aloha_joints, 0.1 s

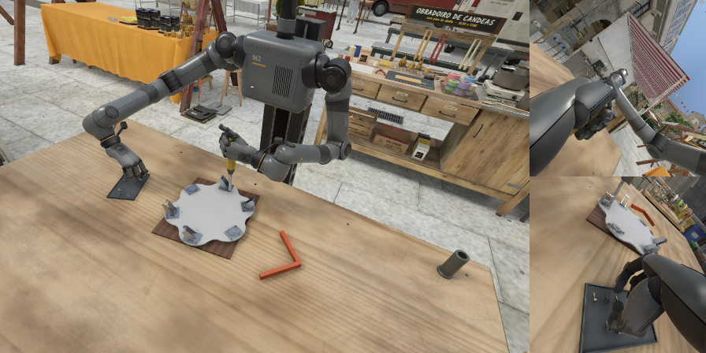R joints 29 49 -22 75 92 -83 -79, 563 -316 28, 0 3 -100, 3 100 3, 3, tips 17 32 108, 25 60 109, 6 44 75, -13 40 67. L joints -6 20 -16 123 110 -56 14, 388 -31 239, -49 -86 15, -87 47 -15, 0, tips 70 -93 79, 24 -39 72, 6 -38 71, -13 -34 66. Torso joints 637. Camera 1036 405 690, -72 -30 -63, -46 88 11
[-0.099, 0.350, -0.281, 2.139, 1.924, -0.984, 0.252, 0.00, 0.070, -0.093, 0.079, 0.024, -0.039, 0.072, 0.006, -0.038, 0.071, -0.013, -0.034, 0.066, 0.504, 0.856, -0.387, 1.316, 1.611, -1.441, -1.380, 0.03, 0.017, 0.032, 0.108, 0.025, 0.060, 0.109, 0.006, 0.044, 0.075, -0.013, 0.040, 0.067, 0.637]

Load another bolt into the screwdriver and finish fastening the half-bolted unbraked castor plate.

[-0.098, 0.352, -0.284, 2.140, 1.921, -0.982, 0.256, 0.00, 0.067, -0.095, 0.079, 0.024, -0.039, 0.068, 0.006, -0.041, 0.066, -0.013, -0.037, 0.062, 0.504, 0.856, -0.387, 1.317, 1.611, -1.441, -1.380, 0.03, 0.017, 0.033, 0.108, 0.025, 0.060, 0.109, 0.006, 0.044, 0.075, -0.013, 0.040, 0.066, 0.637]
